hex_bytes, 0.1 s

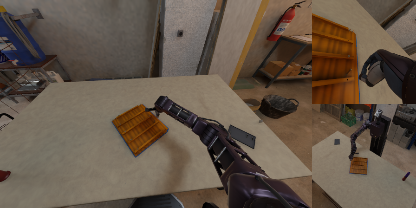R 8 566 447, -2 99 -13, -7 13 99, 0, tips 15 35 86, 17 44 87, 6 36 59, -8 34 53, -17 33 48. Base. Head -5 45. Camera 631, 0 71 70, 100 0 0

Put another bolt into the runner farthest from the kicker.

8047EE80B7DF8148D9EEE8007F980D80080080080D8017F4800800800800800800800800800800800
